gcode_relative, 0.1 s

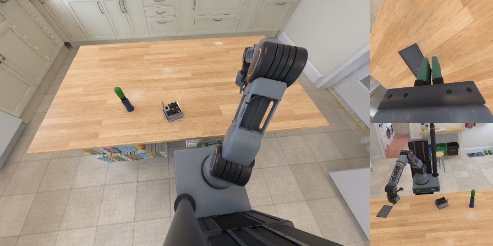R 465 -231 111, -28 -9 -96, 49 85 -22, 7. Base. Camera 4 159 654, 47 -5 -88, -11 -99 0

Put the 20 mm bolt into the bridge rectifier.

G91 G1 X-3.7 Y19.2 Z9.2 A-1.1 B2.8 C6.2 S0.0
